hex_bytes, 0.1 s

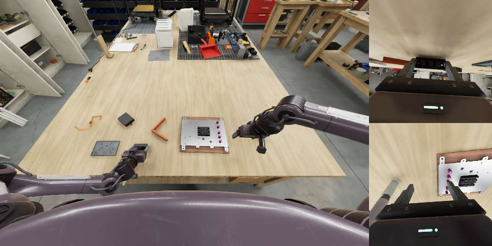R 303 558 303, 0 97 26, -100 0 4, 88. L -265 691 302, -1 61 79, -100 0 -1, 76. Base. Head 0 55. Camera 713, 0 82 57, 100 0 0

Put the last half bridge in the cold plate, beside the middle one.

8008008008008008003217A08077BA80080080065C800800800800800
